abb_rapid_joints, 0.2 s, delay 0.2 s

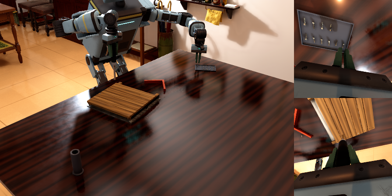R joints 140 53 -91 97 -76 103 36, 511 -308 276, 0 0 -100, 17 -99 0, 30. L joints 97 63 -72 94 -100 87 -17, 518 408 43, 0 -2 -100, -72 -69 1, 8. Torso joints 361. Base. Camera 1921 -1150 920, -69 53 -50, 61 79 0
T_ROB_R: MoveAbsJ [139.9,53.1,-90.6,97.3,-76.0,103.3,35.8], vmax, fine, tool0;
T_ROB_R: g_MoveTo 29.5;
T_ROB_L: MoveAbsJ [96.7,63.4,-72.0,94.3,-99.7,86.8,-17.0], vmax, fine, tool0;
T_ROB_L: g_MoveTo 7.6;
Set_torso [361.1];
Set_base [0.0,0.0,0.0];

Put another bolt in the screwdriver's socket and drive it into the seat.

T_ROB_R: MoveAbsJ [138.8,61.5,-90.6,94.8,-79.7,104.6,24.5], vmax, fine, tool0;
T_ROB_R: g_MoveTo 0.0;
T_ROB_L: MoveAbsJ [95.5,63.0,-72.6,93.6,-101.4,85.5,-16.6], vmax, fine, tool0;
T_ROB_L: g_MoveTo 8.8;
Set_base [0.0,0.1,0.0];
